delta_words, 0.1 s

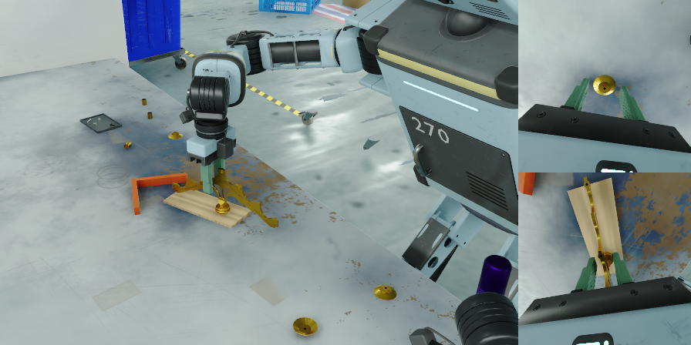R -96 613 1065, 0 100 0, 54 0 84, 30. L 260 664 460, 0 100 0, 92 0 39, 55. Base. Camera 1442, 0 48 88, 100 -1 0

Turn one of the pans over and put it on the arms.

R right 0 L down 10 tipaway 0
